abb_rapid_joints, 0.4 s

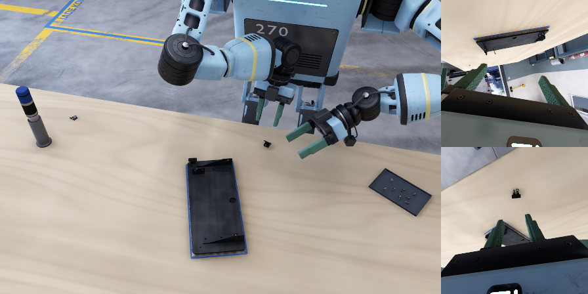R joints 102 3 -111 133 -120 97 143, 253 -24 113, 30 -10 -95, 18 98 -5, 44. L joints 96 56 -114 135 -14 -28 54, 389 71 163, 49 -76 -43, 85 31 42, 110. Torso joints 453. Base. Camera 1185 43 959, -67 -15 -72, -23 97 1
T_ROB_R: MoveAbsJ [102.4,3.0,-110.9,133.2,-119.7,97.1,143.2], vmax, fine, tool0;
T_ROB_R: g_MoveTo 44.3;
T_ROB_L: MoveAbsJ [95.6,56.2,-114.3,135.2,-14.5,-27.9,54.3], vmax, fine, tool0;
T_ROB_L: g_MoveTo 110.0;
Set_torso [453.4];
Set_base [0.0,0.0,0.0];

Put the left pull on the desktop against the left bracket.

T_ROB_R: MoveAbsJ [96.7,0.4,-116.7,128.7,-127.6,97.1,152.4], vmax, fine, tool0;
T_ROB_L: MoveAbsJ [95.9,56.2,-114.3,135.4,-14.3,-28.0,54.2], vmax, fine, tool0;
Set_torso [452.4];
Set_base [0.0,-0.2,0.0];
